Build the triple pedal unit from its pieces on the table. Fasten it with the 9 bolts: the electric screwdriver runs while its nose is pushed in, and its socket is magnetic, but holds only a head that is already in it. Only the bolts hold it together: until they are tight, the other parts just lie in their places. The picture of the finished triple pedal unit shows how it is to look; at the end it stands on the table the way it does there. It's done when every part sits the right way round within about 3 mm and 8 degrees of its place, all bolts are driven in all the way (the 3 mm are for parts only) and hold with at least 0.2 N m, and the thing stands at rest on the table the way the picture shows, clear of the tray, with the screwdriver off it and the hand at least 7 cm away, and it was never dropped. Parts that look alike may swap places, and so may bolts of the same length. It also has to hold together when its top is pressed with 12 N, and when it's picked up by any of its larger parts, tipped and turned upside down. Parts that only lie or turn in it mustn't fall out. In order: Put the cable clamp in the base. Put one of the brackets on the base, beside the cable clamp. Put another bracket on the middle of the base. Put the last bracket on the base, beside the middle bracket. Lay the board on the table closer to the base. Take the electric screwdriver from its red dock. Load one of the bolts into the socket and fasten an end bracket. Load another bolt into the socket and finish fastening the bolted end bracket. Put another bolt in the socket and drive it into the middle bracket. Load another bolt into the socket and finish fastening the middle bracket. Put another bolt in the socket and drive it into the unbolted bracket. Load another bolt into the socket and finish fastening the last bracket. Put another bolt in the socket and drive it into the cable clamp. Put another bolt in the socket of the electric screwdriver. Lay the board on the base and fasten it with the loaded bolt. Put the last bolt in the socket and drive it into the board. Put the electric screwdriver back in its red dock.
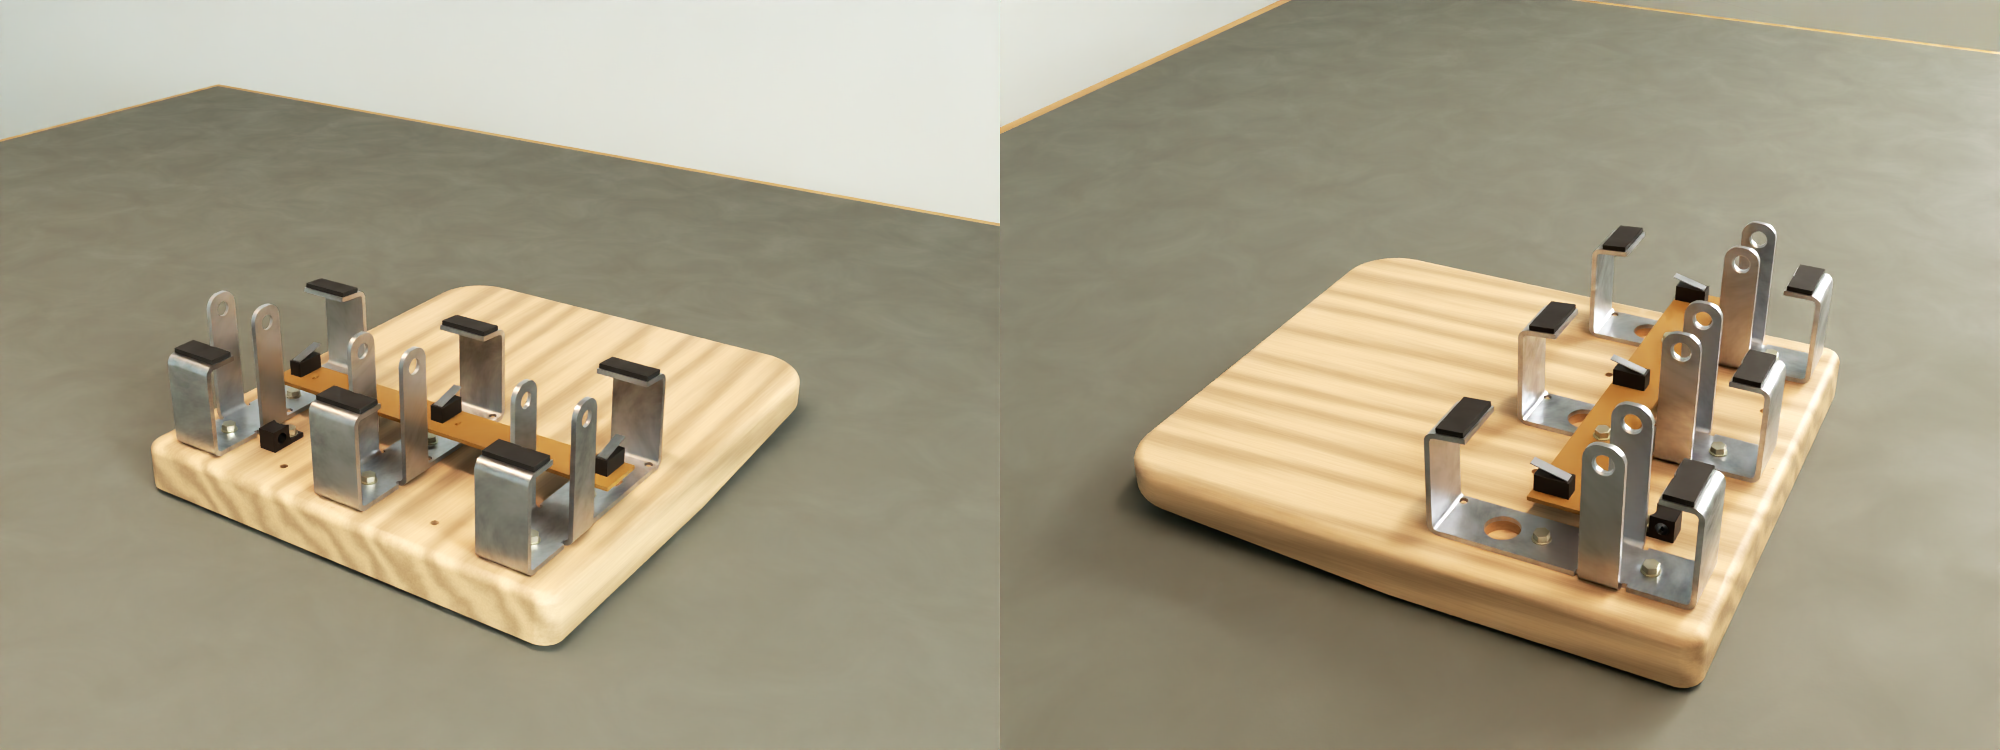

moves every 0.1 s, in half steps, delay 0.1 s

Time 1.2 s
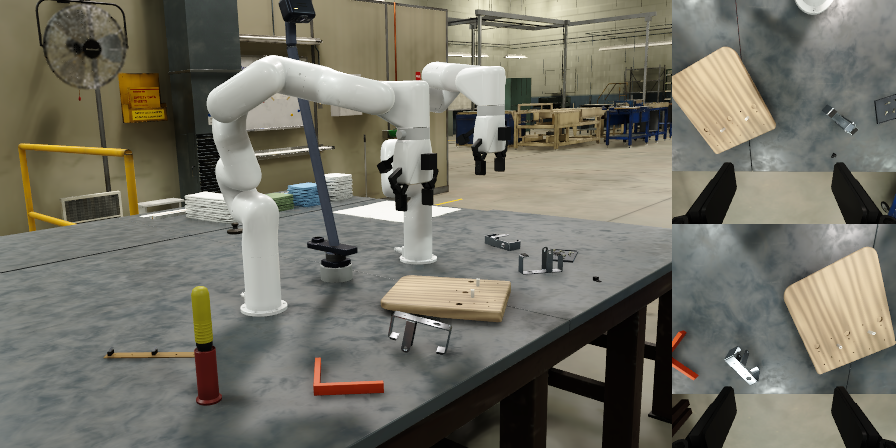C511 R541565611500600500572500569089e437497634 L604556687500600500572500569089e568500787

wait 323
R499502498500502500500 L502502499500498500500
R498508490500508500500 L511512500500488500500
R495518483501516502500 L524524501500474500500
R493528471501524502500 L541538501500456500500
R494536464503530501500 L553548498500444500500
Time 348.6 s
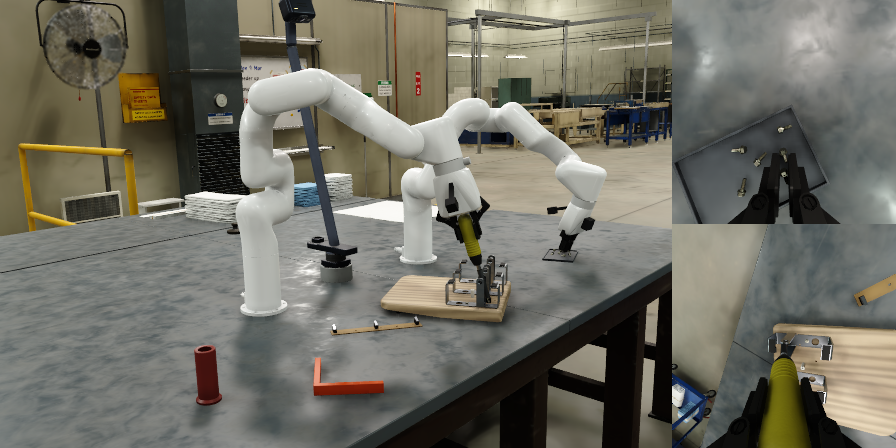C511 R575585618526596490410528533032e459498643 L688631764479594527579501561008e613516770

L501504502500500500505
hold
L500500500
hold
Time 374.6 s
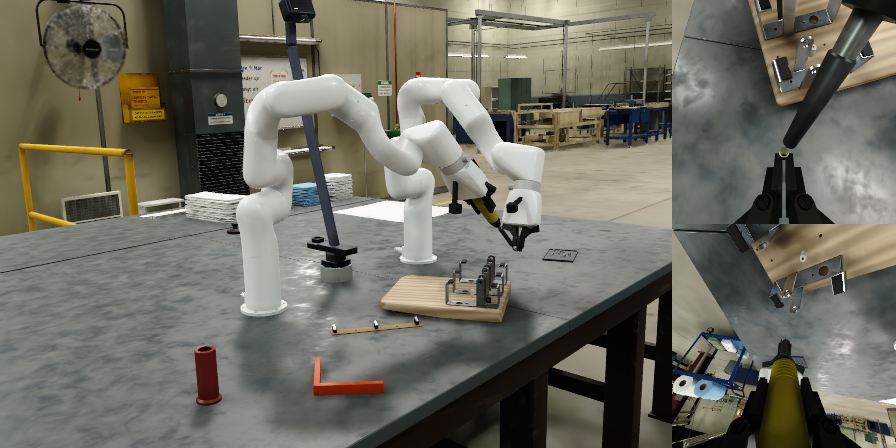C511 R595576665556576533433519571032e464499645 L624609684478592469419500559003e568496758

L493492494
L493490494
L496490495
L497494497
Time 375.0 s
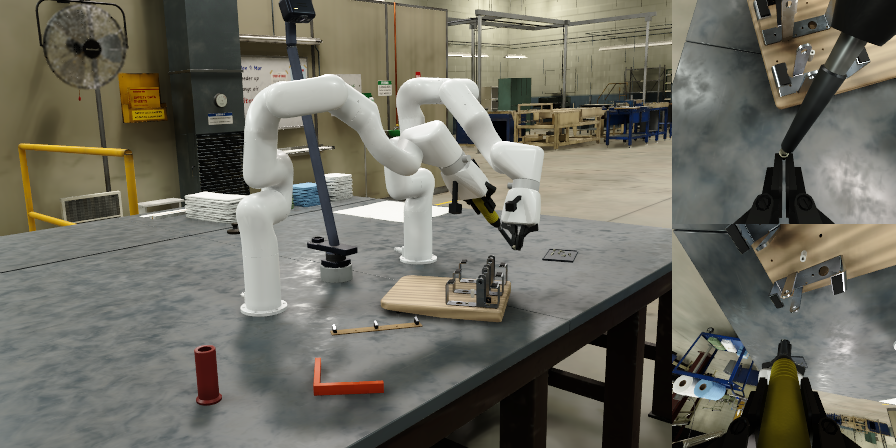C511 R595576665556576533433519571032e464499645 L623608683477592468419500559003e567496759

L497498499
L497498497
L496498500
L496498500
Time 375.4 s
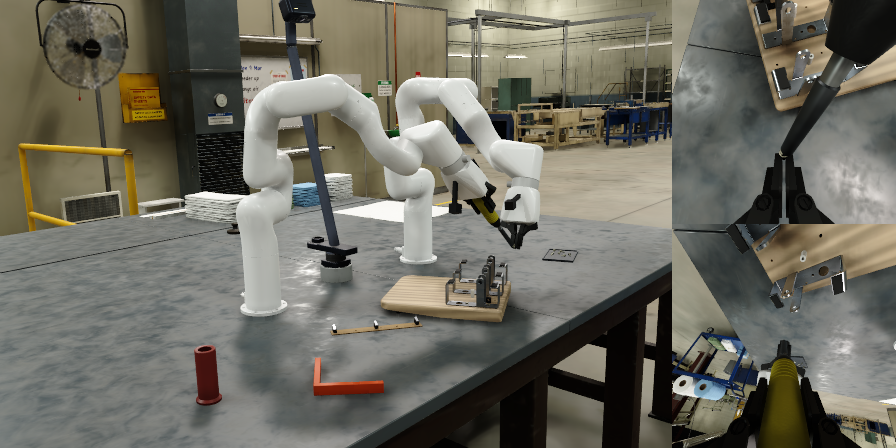C511 R595576665556576533433519571032e464499645 L622607682477592468419500559003e566496759

hold
L496500501
L497500503
L497502503
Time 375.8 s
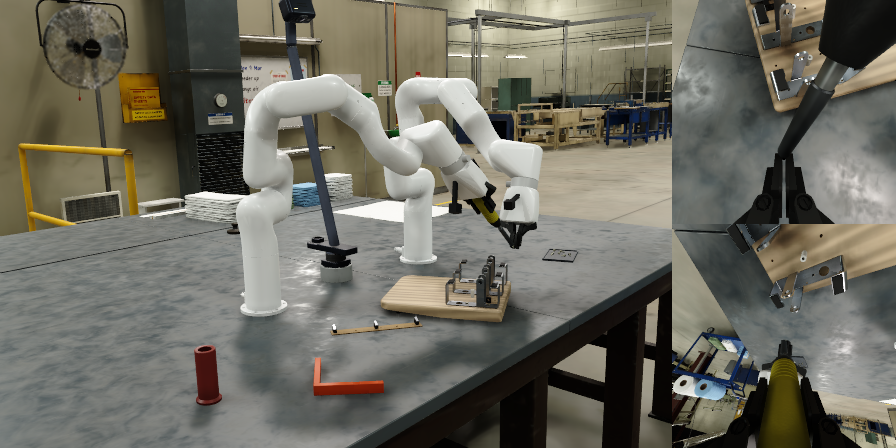C511 R595576665556576532433519571032e464499645 L621607682477592469419500559003e566496760

R502498499 L499500503499502496500
L500498504495506493500
L502496499491512488500
L501498497488516486500
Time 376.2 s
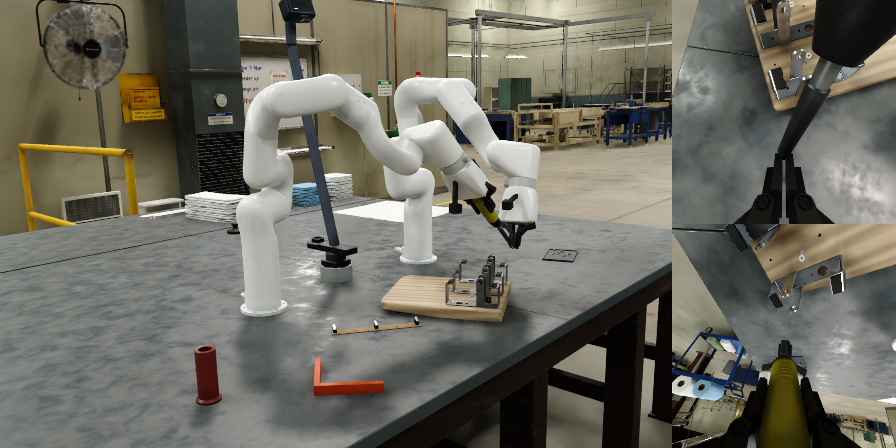C511 R595576665556576533432519571032e464499645 L621607683479592467420503560003e565496761

L502500495487518484500
L504500494487518484500
L503500497491512488500e491500499
L502498499
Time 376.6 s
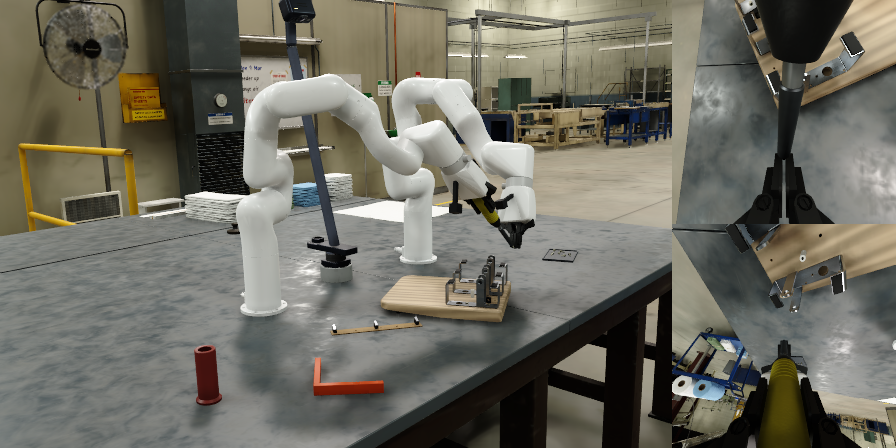C511 R596576665556576533432519571032e464499645 L622607682485591462430518569003e563496763

hold
hold
hold
hold
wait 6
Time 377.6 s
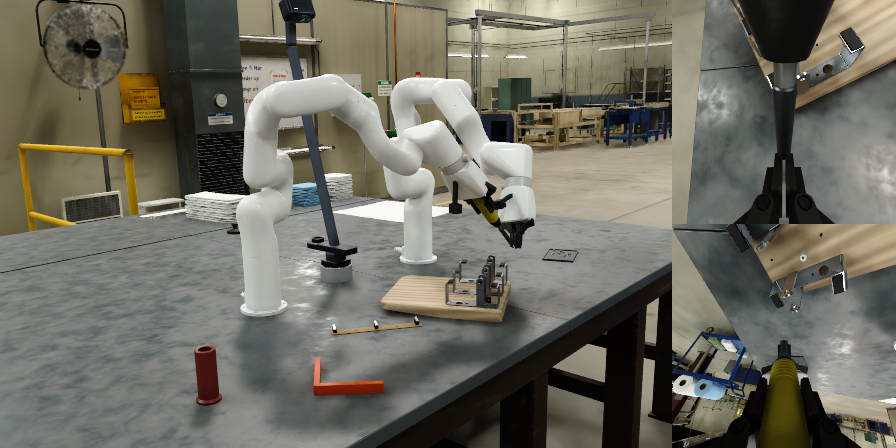C511 R596576665556576533433519571032e464499645 L622606682486591460431520570003e562496763

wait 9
L499502498500500500514
L499502498500500500505
hold
hold
L501502502
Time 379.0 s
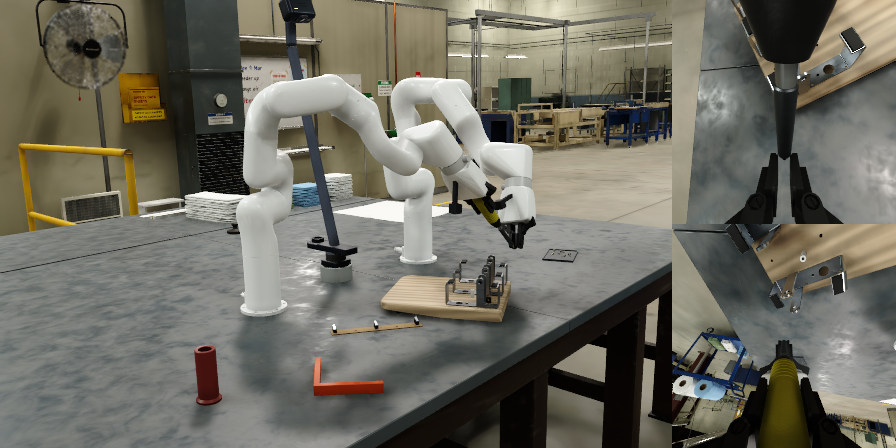C511 R596576665556576533433519571032e464499645 L622607681486591460431520570011e562496763

L507506506
L513512512
L524518516
L527520519
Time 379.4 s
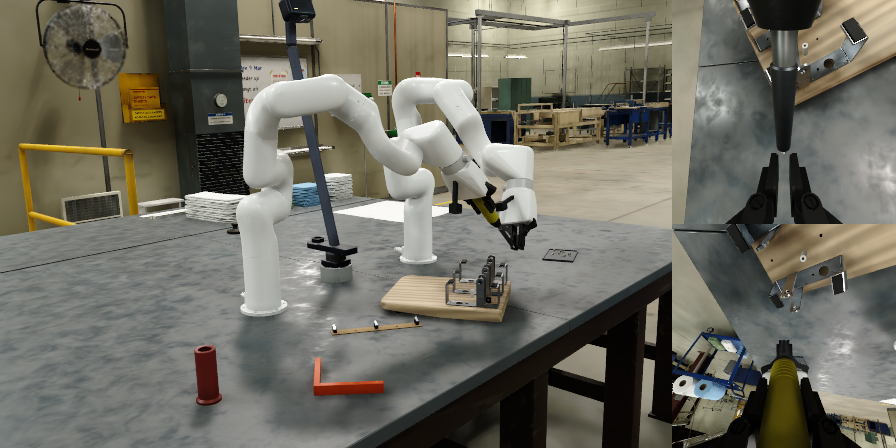C511 R596576665556576533433519571032e464499645 L624608683486591460431520570011e563496762

L524516516
L515512511
L507506506
hold
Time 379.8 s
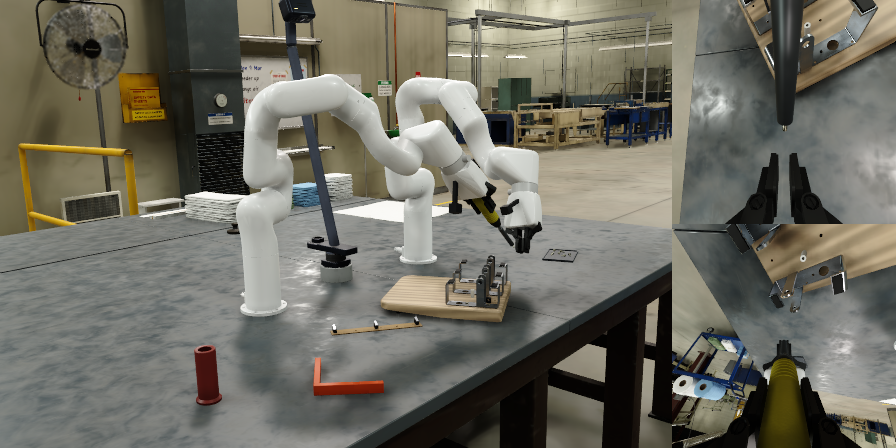C511 R596576665556576533433519571032e464499645 L628612686486591460431520570011e566496759

hold
L500500500
hold
hold
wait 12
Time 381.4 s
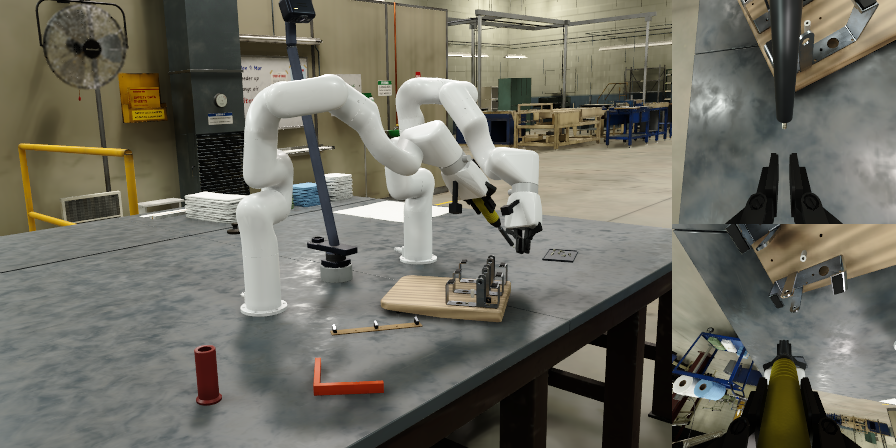C511 R596576665556576533433519571032e464499645 L628612686486591460431520570011e567496759

hold
hold
hold
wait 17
R497494497 L502492506500498500500
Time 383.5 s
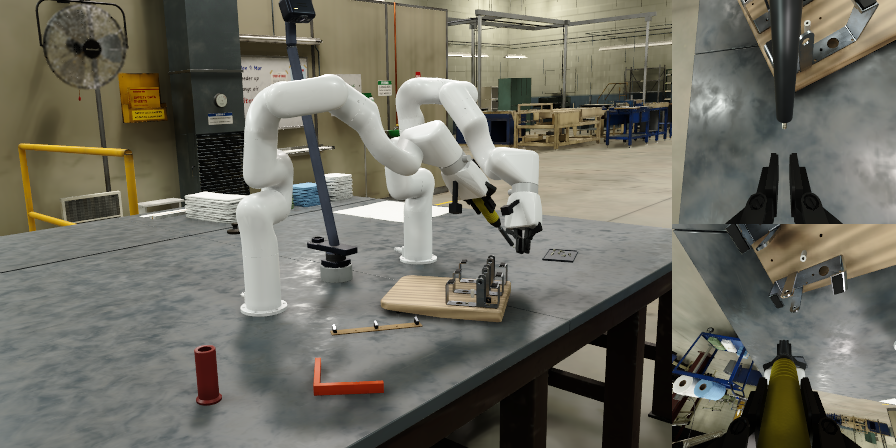C511 R596576665556576533433519571032e464499645 L628612686486591460431520570011e567496759

R489488494498498501500 L508478514500496500500
R483482490494498502500 L516474524502482499500
R478482487491496506500 L522484528503462501500
R472482483487492510500 L525496531505448502500
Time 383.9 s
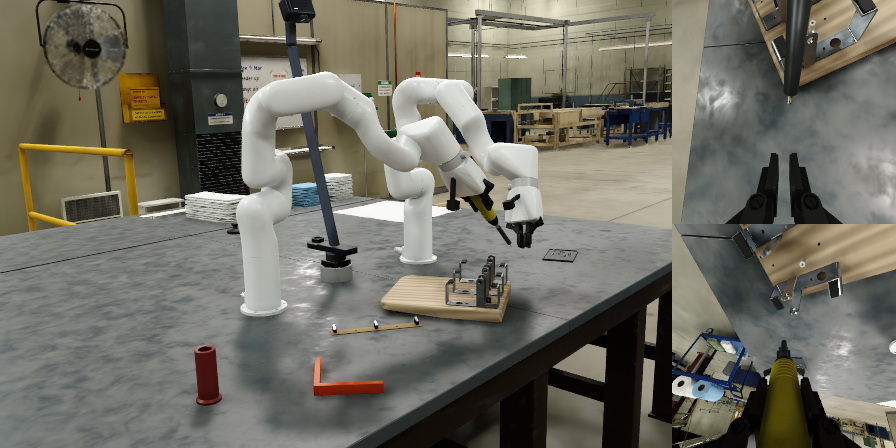C511 R593574663555578531432520570032e462498646 L630608690490591460425520563011e564496762

R468484478481490512500 L528502532505440502500
R466486475477488513500 L528508532506438500500
R462486474475486514500 L529510534506436500500
R461484473474486515500 L530506533504438500500
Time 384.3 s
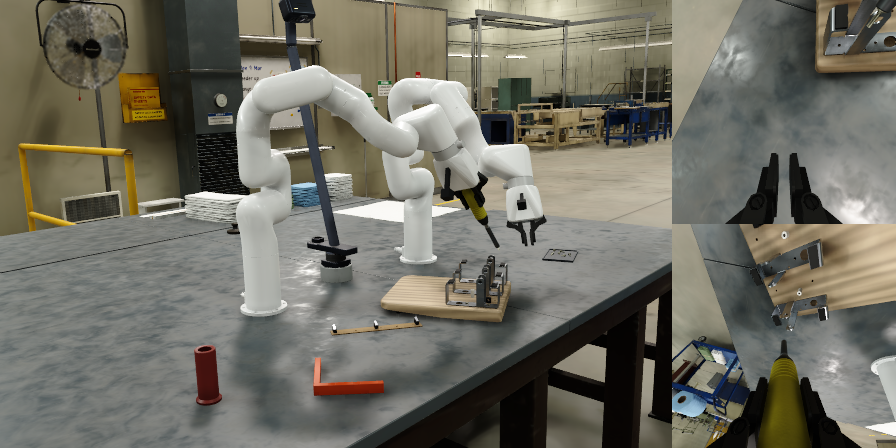C511 R586571659545586523424523561032e457497648 L636609697506593463405517526011e560496765

R459484473472486516500 L531508535505436502500
R457486474469486514500 L528508532507436501500
R457488472471486514500 L530508531507436501500
R460492475472488511500 L530508531505436502500
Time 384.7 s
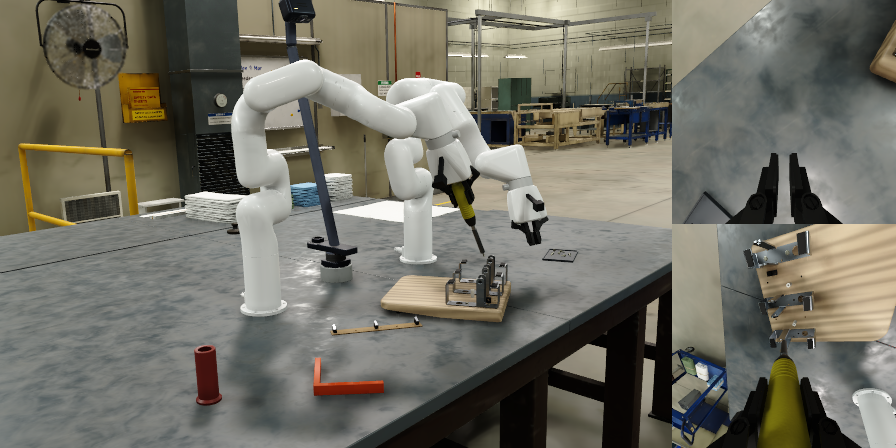C511 R577568653534594508416527548032e452496650 L642610704520594473403515482011e558496763

R466500475474488510500 L531510535503436503500
R473508481478490509500 L530508533503436503500
R480518482481492507500 L529508536503434503500
R486528486489494504500 L527508535502436506500
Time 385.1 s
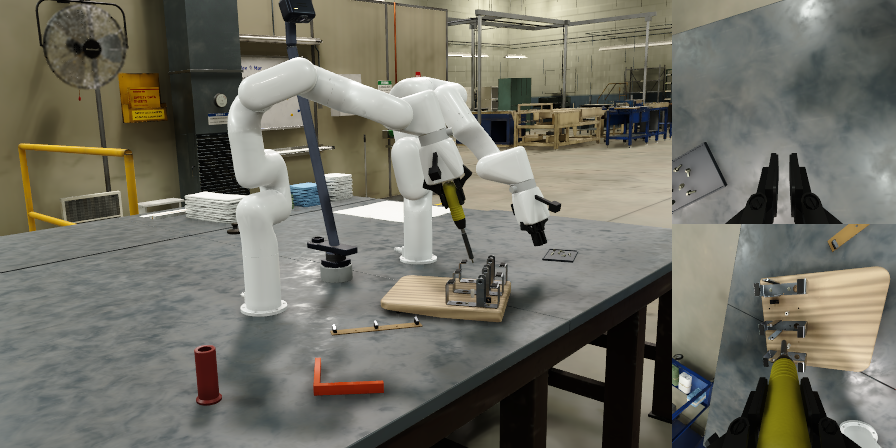C511 R571569648527596493411528537032e449496652 L649612711527595486421514440011e559496759

R497538493494496502500 L527510535502436506500
R504540499 L528508532501436504500
R505538502 L526510533500436506500
R504524500 L527508535500438506500
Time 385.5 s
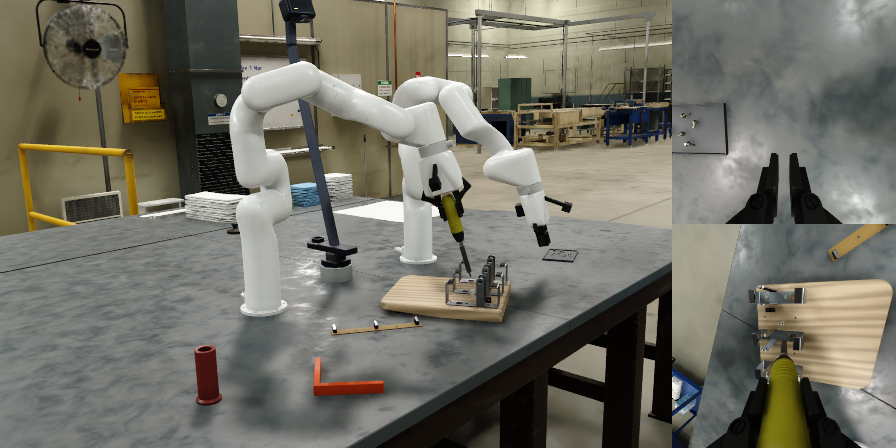C511 R570577646526596490410527533032e450496651 L654614718526596500456512411011e563496756

R502524499 L527508535500436504500
R504518499 L525510531498436505500
R504512500 L528508532498436505500
R502508499 L526506533498438505500
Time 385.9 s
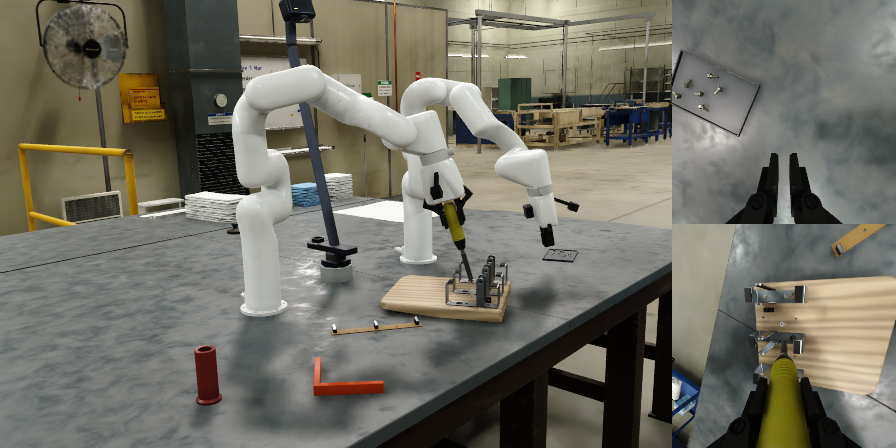C511 R571582646526596490410528533032e453496650 L660616725520598510501510400011e571496756

R502508499 L526506533497436503500
R502508499 L527508535497436503500
R502508499 L528508532495438504500
R502504499 L530508533494438502500
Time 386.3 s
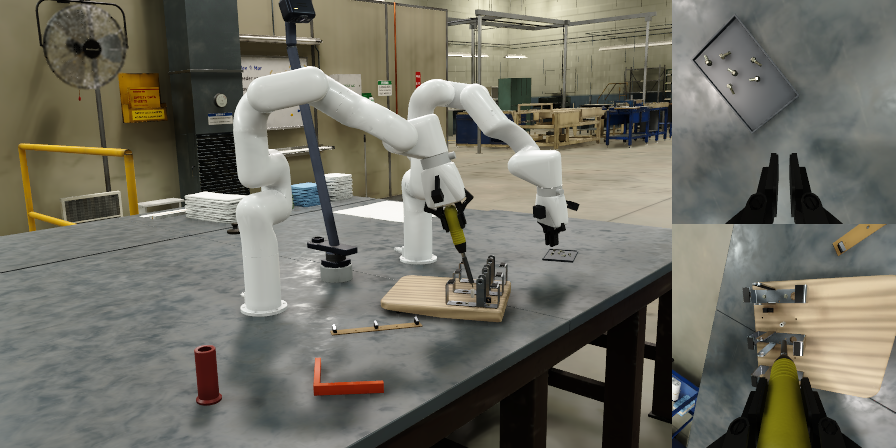C511 R571584646526596490410528533032e454496649 L666618732511598515546508411011e579498758

L528508532494438502500
L525508531496436501500e536512516
L527506530496436501500
L529508529494438500500
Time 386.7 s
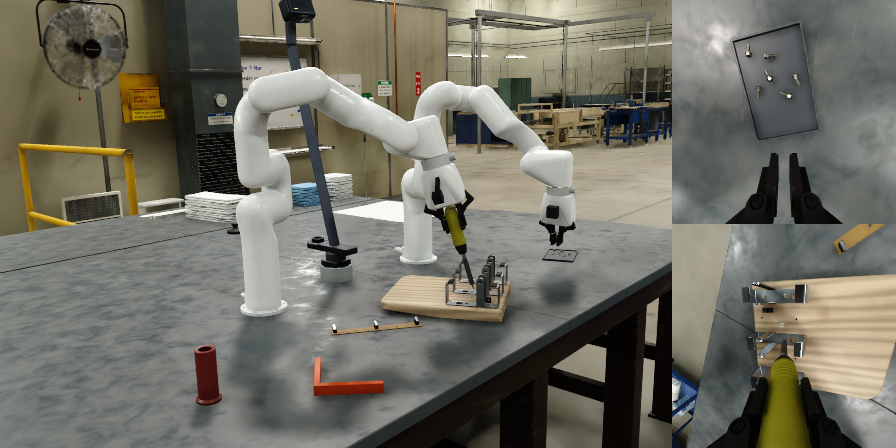C511 R572585646526596490410528533032e454496649 L671619739502599514581506441011e587500760

L530508531493438499500
L528510532496436500500
L526508528496438500500
L527508530495438498500
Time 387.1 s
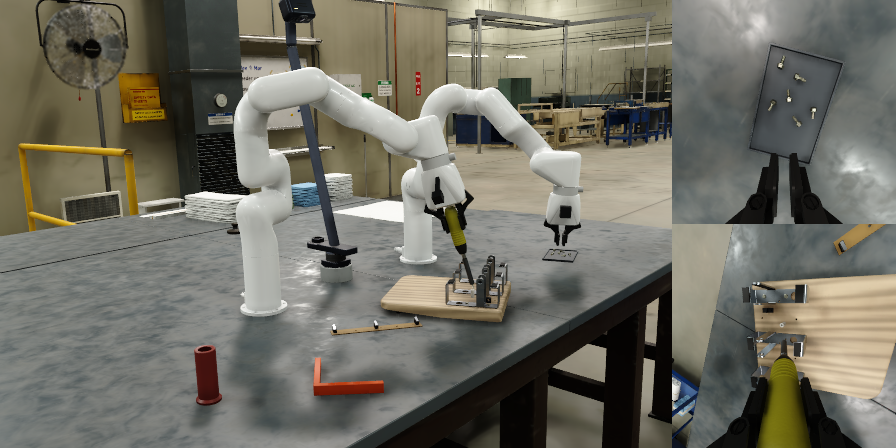C511 R572585646526596490410528533032e454496649 L677621745498599510597505478011e593502763

L529508534494436496500
L527508530496438495500
L528506532496438495500
L525508531497438497500
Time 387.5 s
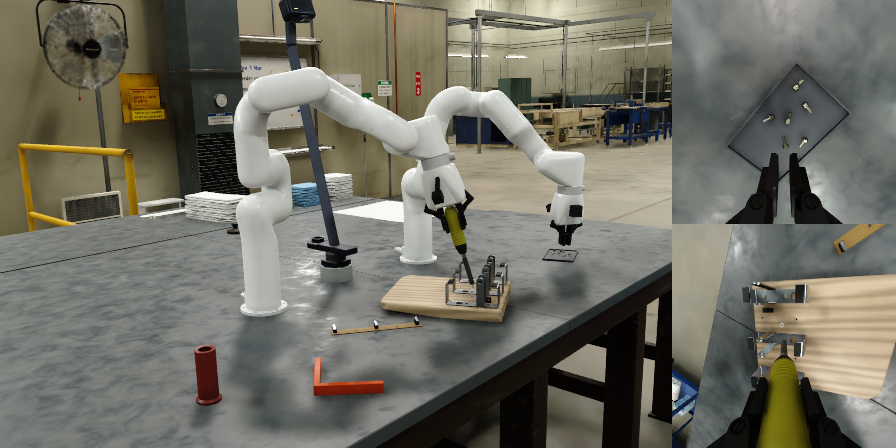C511 R572585646526596490410528533032e454496649 L683623752496600504596502530011e597504764

L528508532498438494500
L525510529498440494500
L526506528498444494500e515510511
L520506522499454496500
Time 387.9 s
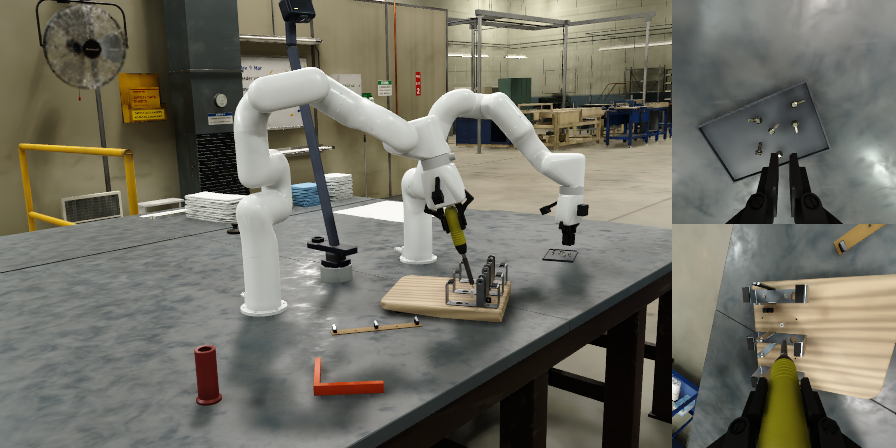C511 R572585646526596490410528533032e454496649 L689624759498600501573501568011e600506765

L516506517499466498500
L510502509499480498500
L504502505
hold
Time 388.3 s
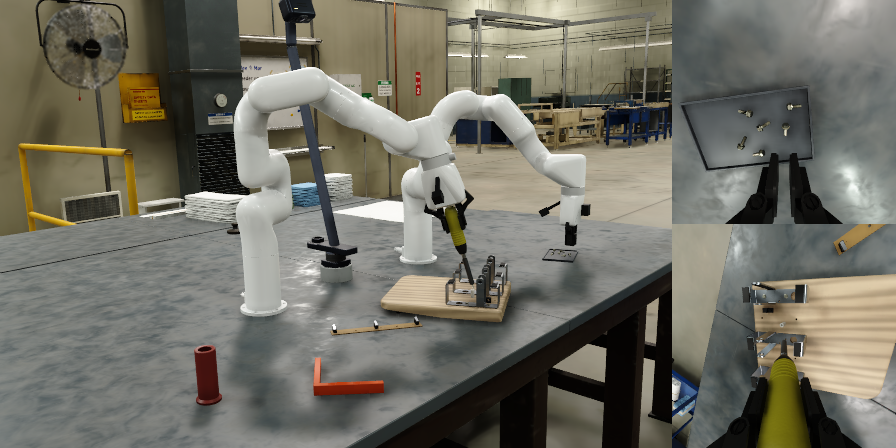C511 R572585646526596490410528533032e454496649 L691626762499600500556500583011e603508766

hold
hold
hold
hold
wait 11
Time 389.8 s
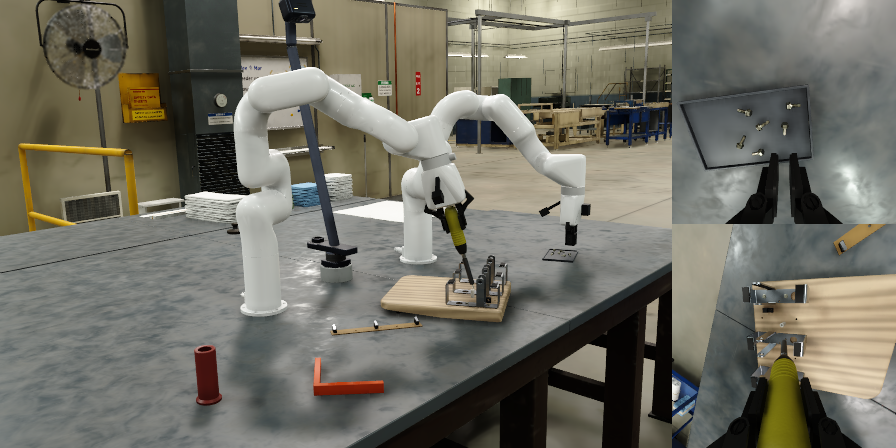C511 R572585646526596490410528533032e454496649 L692625762500600500557500582011e603508766

hold
hold
hold
hold
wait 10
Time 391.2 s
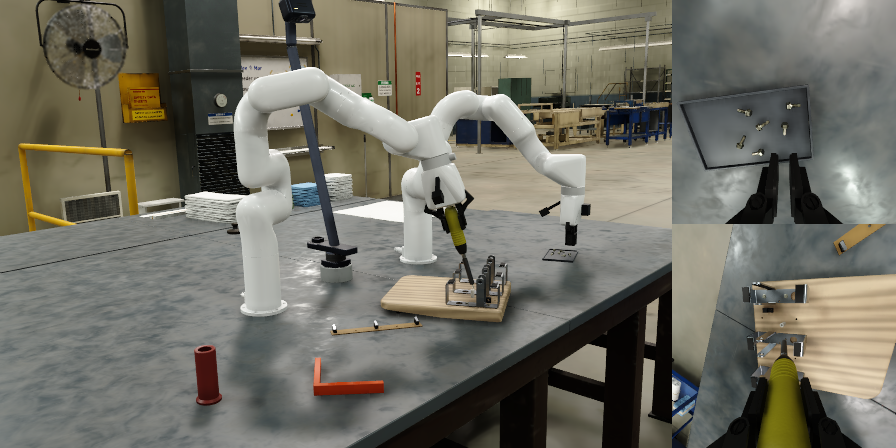C511 R572585646526596490410528533032e454496649 L692625762500600500557500582011e603508766

hold
hold
hold
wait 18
R500502500 L497504503
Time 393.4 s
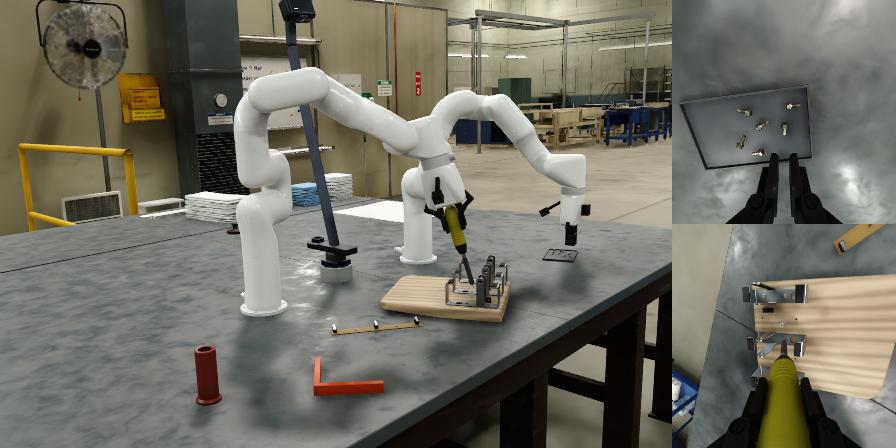C511 R572585646526596490410528533032e454496649 L692625762500600500557500582011e603508766

R500508500 L493510505500502500500
R500512500 L488518509
R500508500 L487524510500504500500
R500504500 L488524509
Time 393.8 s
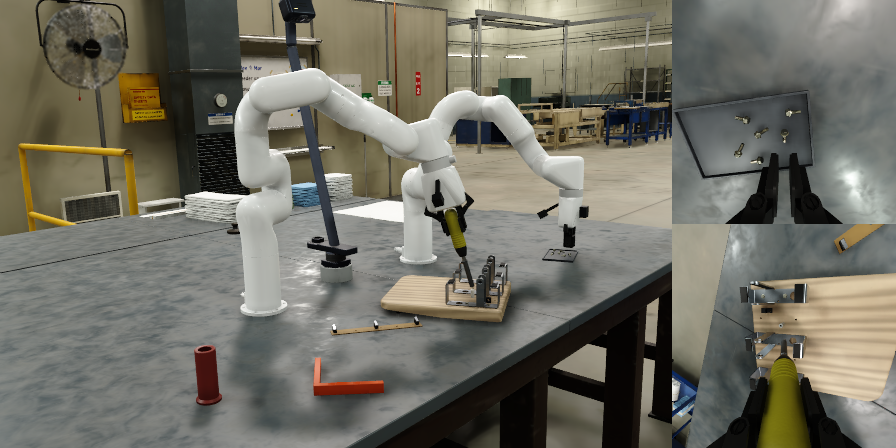C511 R572587646526596490410528533032e455497649 L690628763500600500558500582011e603508767

L493520505
R500502500 L498514501
L500512500
R498502501 L500508500
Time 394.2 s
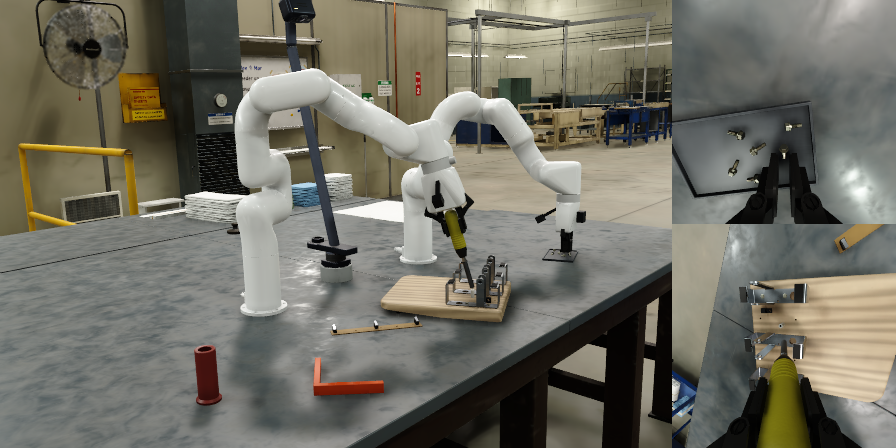C511 R572587646526596490410528533032e455497648 L689632764500600500559500581011e604509767

R496502501 L500508500500500500489
R494502502
R495502504 L500502500
R496500501
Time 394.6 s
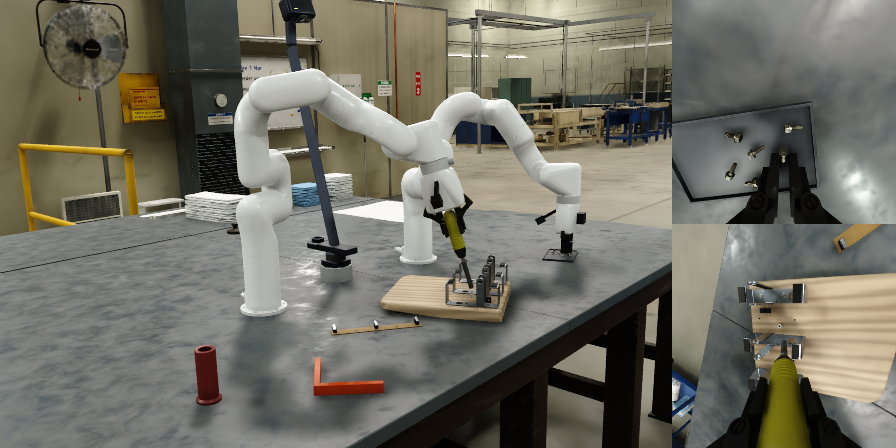C511 R571588646526596490410528533032e455496649 L689633764500600500559500581006e605509767

R497498499
R507498495502500506500
R518496491505500513500
R526494490507500519500
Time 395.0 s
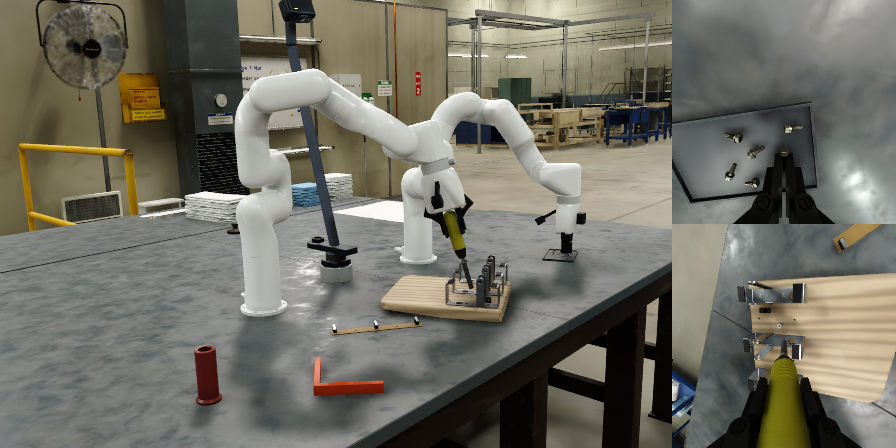C511 R572588646524597491409526533032e455497648 L689633764500600500559500581003e605509767

R530492490508500520500
R532494489506500521500
R534496488506500521500
R532498487507500519500
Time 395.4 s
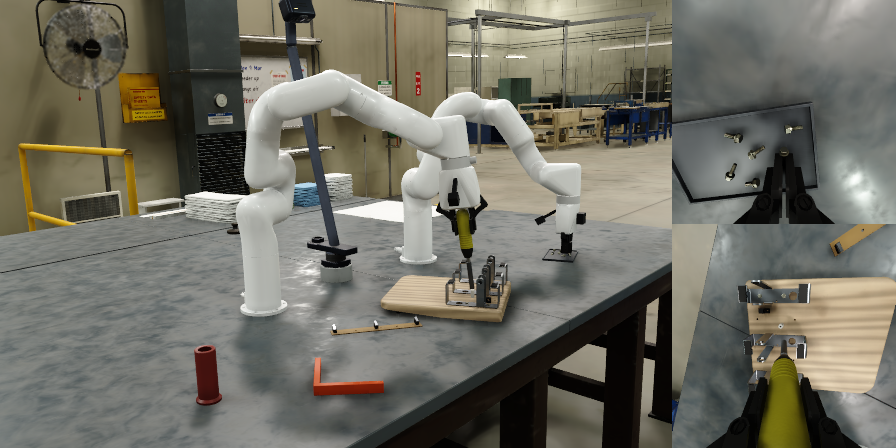C511 R578587644510599496407510534032e467500643 L689633764500600500559500581003e605509767

R526498490507500517500
R515496494504500509500
hold
hold
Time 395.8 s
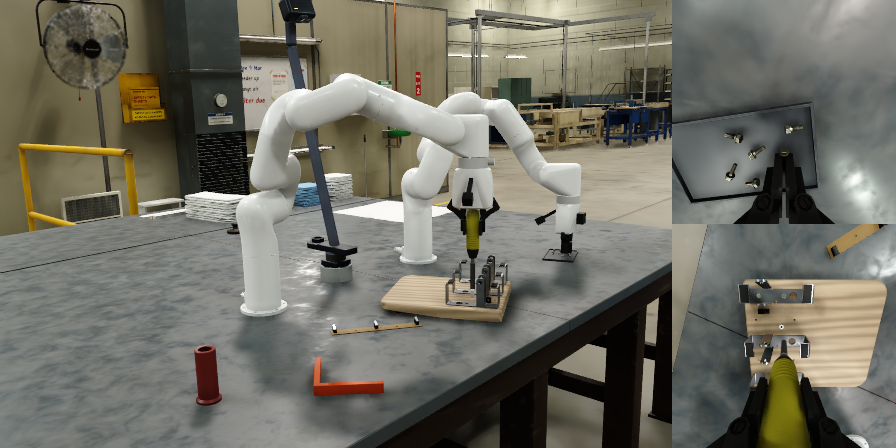C511 R582587642500600500406500534032e478505638 L689633764500600500559500581003e605509767

hold
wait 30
R500500500 L500496500
R502502499 L500480500
R502506499 L497462497500508500500
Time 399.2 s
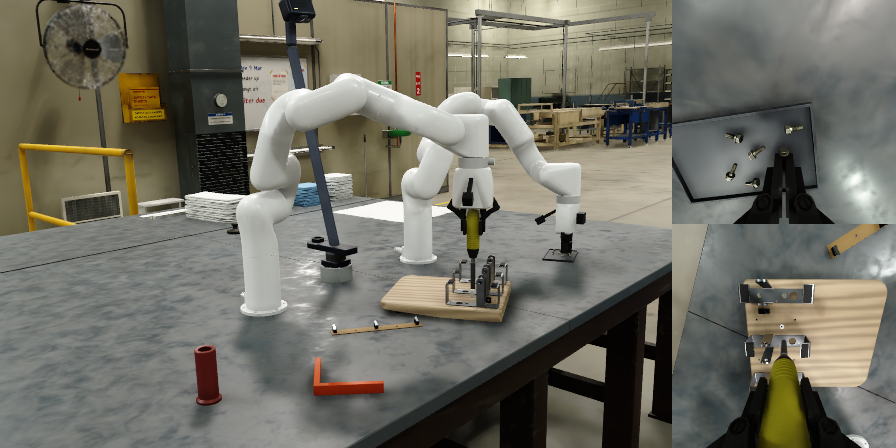C511 R583587642500600500406500534032e478505638 L689633764499600500559500581003e605509767

R503506501 L488456492500530500500
R501506502 L475468486501550502500
R500510500 L467482483503564501500
R500512500 L462488481502572499500
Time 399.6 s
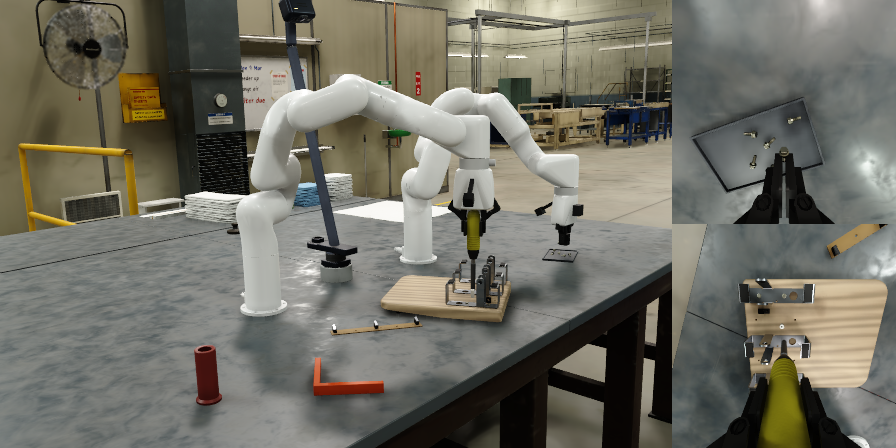C511 R583587642499600499406499534032e478505638 L685625762499600501578500563003e599506767

L461494483502572499500
R498512501 L459496484503572501500
L460496480503572501500
R497512499 L458494482503572501500
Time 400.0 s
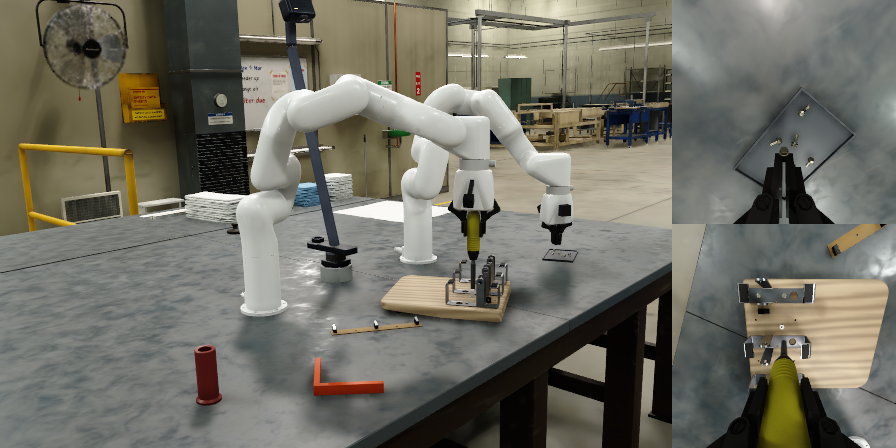C511 R583588642499600499406499534032e479505638 L677624758501600503599499515003e592502765

R499512498 L458494482501574502500
R499514498 L458496480501574502500
R498514501 L460496481502572499500
L462494481502574499500
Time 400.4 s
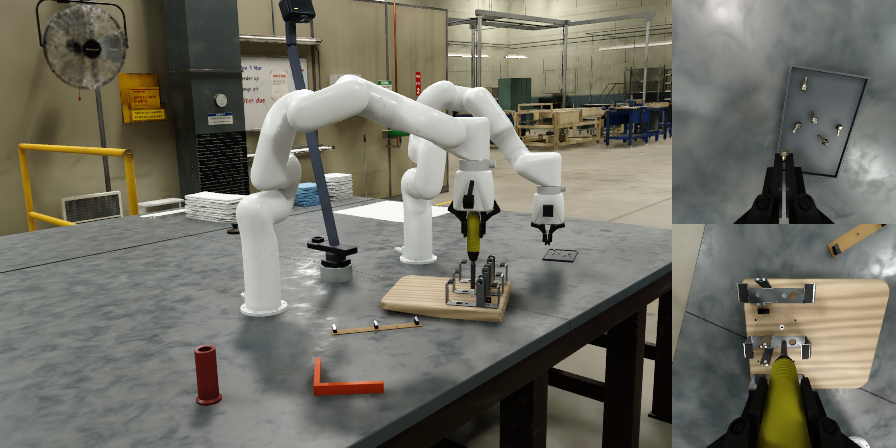C511 R583588642499600500406499534032e479505638 L669623755501600503595500468003e585499764

R498514501 L462494481502574499500
L461494479501572497500
L462494474503574497500
R499514498 L462494474502574495500
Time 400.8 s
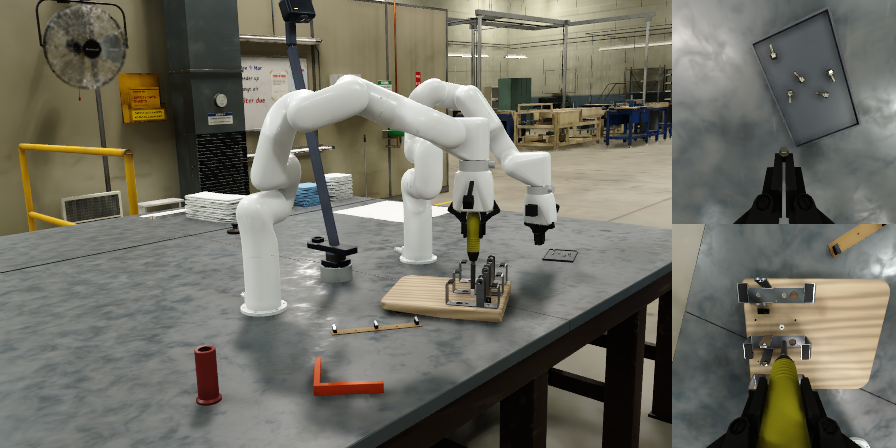C511 R583588642499600499406499534032e479505638 L660621750505600503559499420003e576497761

L464496474502574495500
R497514499 L464494474502574495500e449496481
R497514499 L465492471500572494500
L466492468500572494500
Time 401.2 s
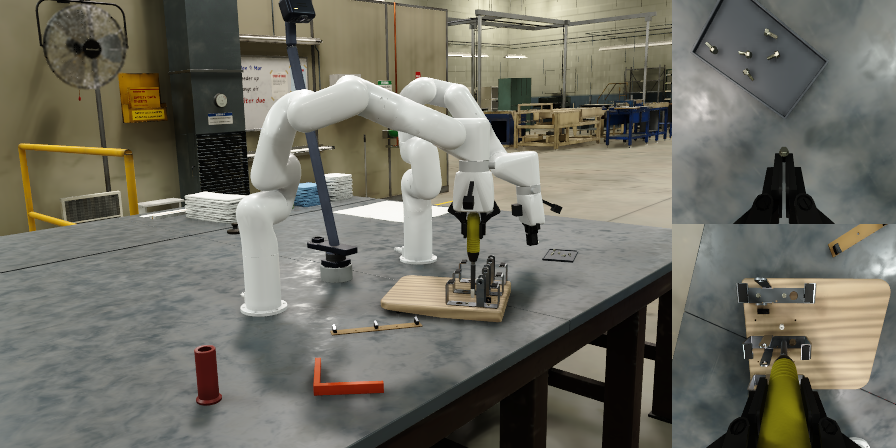C511 R583589642499600500406499534032e479505638 L653620744510599500509500400003e566496757

L464492465500572494500
L465492460497576493500
L464492458494576491500
R500512500 L466494458493574492500
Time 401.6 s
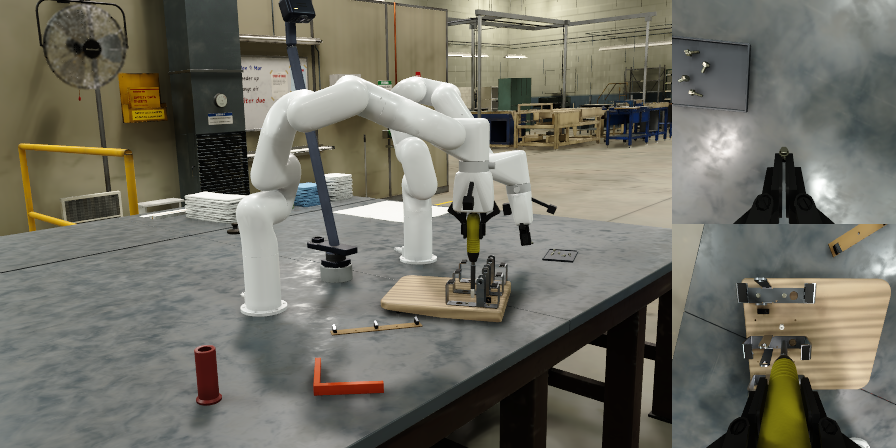C511 R583589642499600500406499534032e478505638 L645618736514599493457499410003e556496757

L469494454493572492500
L470496452491572493500
L470494447489572494500
L471490443487574494500
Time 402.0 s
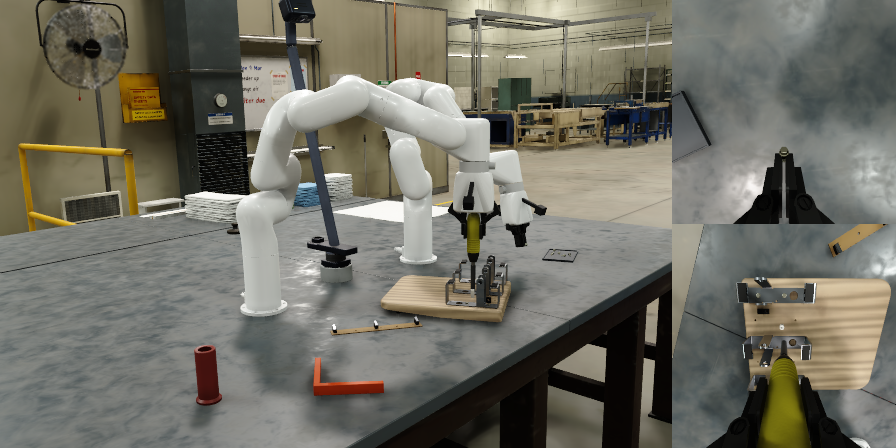C511 R583589642499600500406499534032e479505638 L638617726513597480417499444003e551496761

L472490440485572495500
L473488438483572496500
L473490431482572499500
L471490423479572502500
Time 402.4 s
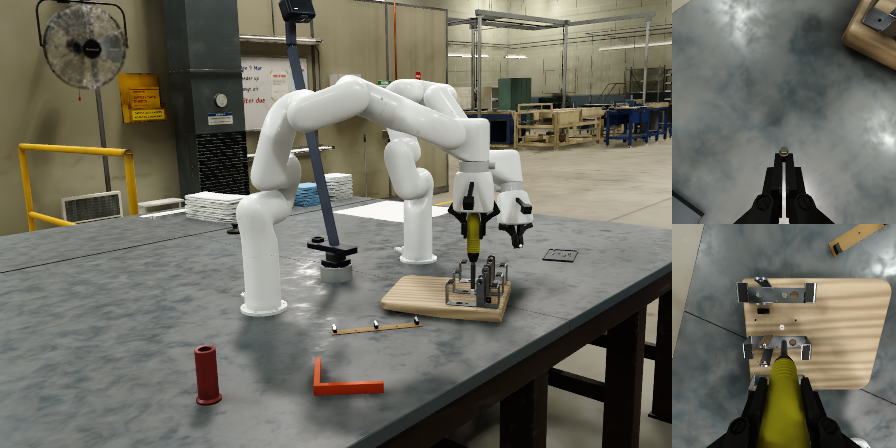C511 R583589642499600500406499534032e479505638 L632615713502594465400500494003e553496766

L472488414476570505500
L472486408473566509500
L476486408475554512500
L480490422477542513500
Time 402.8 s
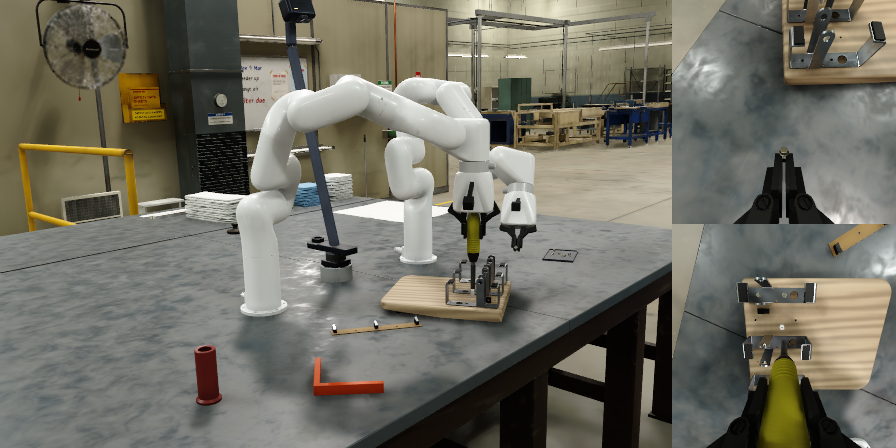C511 R583589642499600500406499534032e479505638 L626612695479587455409500542003e563496763

L485492441482528509500
L491494461488518507500
L496498480493508505500
L500500494
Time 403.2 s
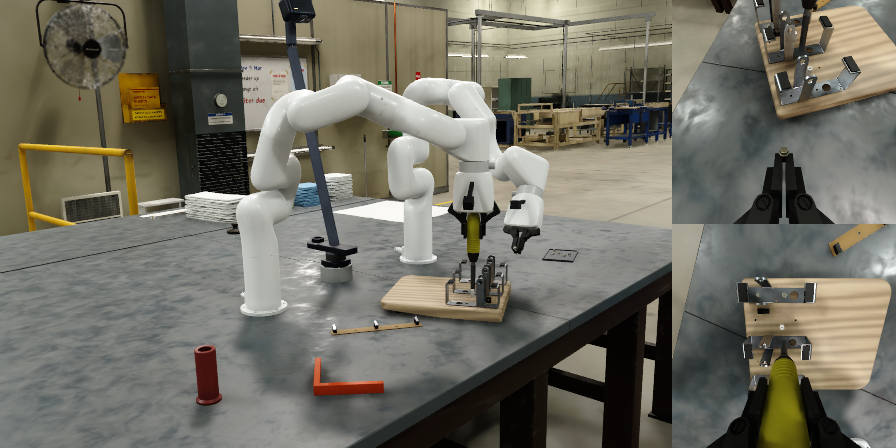C511 R583589642499600500406499534032e479505638 L624610684465580451419500558003e572496756

hold
hold
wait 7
R497506499
R497498499
